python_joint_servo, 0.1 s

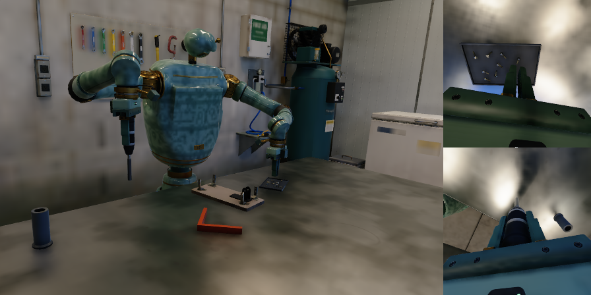R joints 84 75 -59 88 135 -134 16, 466 -510 256, 0 0 -100, 71 -70 0, 33. L joints 71 36 -78 98 99 -106 108, 485 167 43, 0 0 -100, -25 97 0, 5. Torso joints 283. Base. Camera 1353 -945 447, -72 66 -21, 67 75 4
right.servo_j([1.475, 1.304, -1.034, 1.530, 2.353, -2.337, 0.274])
right.gripper.move(0.033)
left.servo_j([1.232, 0.630, -1.365, 1.715, 1.736, -1.847, 1.886])
left.gripper.move(0.005)
torso.move(0.283)
base.move(0.000, 0.000, 0.000)

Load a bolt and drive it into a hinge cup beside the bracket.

right.servo_j([1.477, 1.304, -1.034, 1.531, 2.356, -2.339, 0.277])
right.gripper.move(0.000)
left.servo_j([1.226, 0.628, -1.366, 1.712, 1.729, -1.842, 1.879])
left.gripper.move(0.008)
